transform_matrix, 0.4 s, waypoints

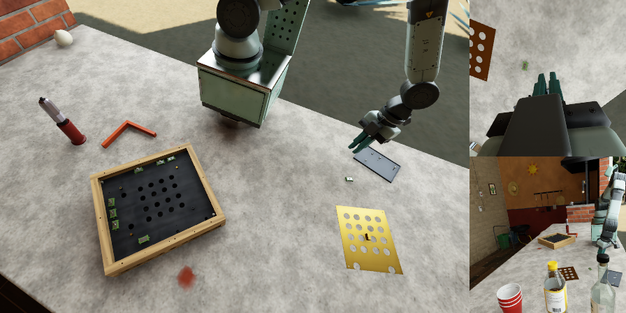R 38 445 90, 24 -18 -95, -60 -80 0, 10. Camera 604 231 644, -51 -19 -84, -44 89 6
matrix: 0.761 -0.604 0.237 0.038 -0.577 -0.797 -0.180 0.445 0.298 0.000 -0.955 0.090; gripper: 0.010

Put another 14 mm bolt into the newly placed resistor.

matrix: 0.869 -0.377 0.319 -0.033 -0.357 -0.926 -0.122 0.565 0.342 -0.009 -0.940 0.049
